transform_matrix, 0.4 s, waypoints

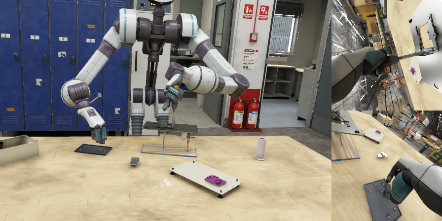R 664 -339 47, -5 11 -99, 90 43 0, 0, tips 24 45 133, 27 71 135, 8 54 93. L 713 40 258, 77 49 -40, -55 83 -6, 0, tips 85 -118 98, 31 -40 86, 8 -44 69. Base. Camera 1966 -312 532, -95 20 -24, 19 98 6
right matrix: -0.431 0.901 -0.054 0.664 0.894 0.435 0.112 -0.339 0.125 0.000 -0.992 0.047; gripper: 0.000; thumb: 0.024 0.045 0.133; index: 0.027 0.071 0.135; middle: 0.008 0.054 0.093
left matrix: -0.305 -0.554 0.775 0.713 -0.264 0.831 0.490 0.040 -0.915 -0.056 -0.399 0.258; gripper: 0.000; thumb: 0.085 -0.118 0.098; index: 0.031 -0.040 0.086; middle: 0.008 -0.044 0.069
base: 0.000 0.000 0.000

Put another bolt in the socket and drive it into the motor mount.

right thumb: 0.024 0.046 0.133; index: 0.027 0.070 0.136
left matrix: -0.307 -0.554 0.774 0.713 -0.267 0.830 0.489 0.040 -0.913 -0.057 -0.403 0.259; thumb: 0.083 -0.118 0.098; index: 0.031 -0.041 0.080; middle: 0.007 -0.049 0.068
